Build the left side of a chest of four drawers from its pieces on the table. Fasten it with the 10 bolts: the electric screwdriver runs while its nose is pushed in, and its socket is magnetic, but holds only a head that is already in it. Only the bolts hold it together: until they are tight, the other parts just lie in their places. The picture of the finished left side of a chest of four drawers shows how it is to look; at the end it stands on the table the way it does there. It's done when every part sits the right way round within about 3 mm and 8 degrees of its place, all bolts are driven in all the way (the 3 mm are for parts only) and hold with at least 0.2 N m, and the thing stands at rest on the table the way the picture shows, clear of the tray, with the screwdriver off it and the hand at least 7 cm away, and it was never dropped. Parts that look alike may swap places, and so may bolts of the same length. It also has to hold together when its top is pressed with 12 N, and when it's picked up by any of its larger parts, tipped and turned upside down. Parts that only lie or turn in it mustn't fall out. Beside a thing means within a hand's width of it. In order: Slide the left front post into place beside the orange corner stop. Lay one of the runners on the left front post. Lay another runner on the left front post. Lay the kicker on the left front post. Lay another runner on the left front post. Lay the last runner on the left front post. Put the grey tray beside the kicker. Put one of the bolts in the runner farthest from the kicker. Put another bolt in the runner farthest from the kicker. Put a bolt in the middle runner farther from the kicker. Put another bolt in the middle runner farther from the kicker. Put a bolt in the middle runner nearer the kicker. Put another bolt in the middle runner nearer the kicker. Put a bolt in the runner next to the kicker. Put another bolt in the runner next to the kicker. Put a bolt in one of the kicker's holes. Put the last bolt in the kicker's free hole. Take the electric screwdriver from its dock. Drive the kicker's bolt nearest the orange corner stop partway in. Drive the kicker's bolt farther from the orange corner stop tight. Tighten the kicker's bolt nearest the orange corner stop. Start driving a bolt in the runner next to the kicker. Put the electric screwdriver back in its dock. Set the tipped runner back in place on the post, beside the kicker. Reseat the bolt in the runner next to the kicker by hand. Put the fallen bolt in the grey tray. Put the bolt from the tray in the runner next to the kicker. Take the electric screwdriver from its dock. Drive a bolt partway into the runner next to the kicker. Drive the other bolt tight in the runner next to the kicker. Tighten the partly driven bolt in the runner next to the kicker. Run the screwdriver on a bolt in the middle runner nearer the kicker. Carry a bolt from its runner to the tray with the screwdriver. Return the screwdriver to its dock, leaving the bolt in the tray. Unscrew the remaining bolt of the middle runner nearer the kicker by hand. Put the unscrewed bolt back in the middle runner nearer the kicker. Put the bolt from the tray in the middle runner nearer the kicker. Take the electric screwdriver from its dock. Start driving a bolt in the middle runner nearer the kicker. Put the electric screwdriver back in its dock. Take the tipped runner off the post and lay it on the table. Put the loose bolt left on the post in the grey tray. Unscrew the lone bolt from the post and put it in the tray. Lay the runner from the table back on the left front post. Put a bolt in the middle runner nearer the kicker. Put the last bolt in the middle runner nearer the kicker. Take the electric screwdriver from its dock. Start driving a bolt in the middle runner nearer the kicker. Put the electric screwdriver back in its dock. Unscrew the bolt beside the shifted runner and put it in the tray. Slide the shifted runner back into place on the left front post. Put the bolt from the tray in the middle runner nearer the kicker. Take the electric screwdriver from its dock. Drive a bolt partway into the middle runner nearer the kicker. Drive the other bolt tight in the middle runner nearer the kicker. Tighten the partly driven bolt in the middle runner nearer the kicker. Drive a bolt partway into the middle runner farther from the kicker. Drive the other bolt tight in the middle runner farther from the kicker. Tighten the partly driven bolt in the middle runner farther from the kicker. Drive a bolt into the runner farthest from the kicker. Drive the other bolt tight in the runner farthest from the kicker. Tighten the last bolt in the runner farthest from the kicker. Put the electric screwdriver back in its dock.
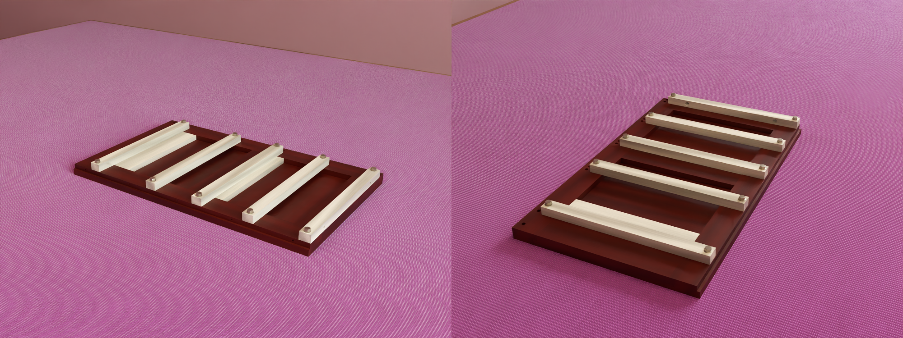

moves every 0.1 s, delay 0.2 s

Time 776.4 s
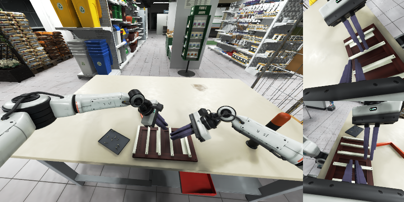C538 R524621325425566504507501600009e614574258 L517617340552585511471529409011e414550301 E504538

R501505500 L466500495509509513500
R501503500 L466500495509509514500
R501503500 L466500495509509514500
L467499495510510513500
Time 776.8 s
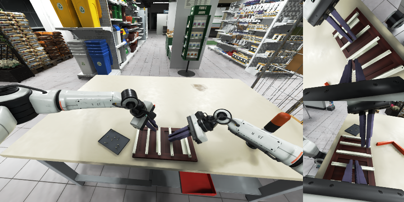C538 R522625325425566505507501600009e613576259 L502617337536591520453536419011e407543300 E504538

L466500495510510513500e487486493
L466500494510509513500
L466500494510509513500
L466501495510509513500
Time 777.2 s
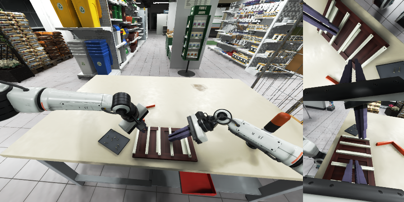C538 R522625325425566505507501600009e613576258 L488617335522593530435537433011e401537297 E504538

L466502495510509513500
L466501495509509514500
L466501495509509514500
L465501496508509515500e490494492
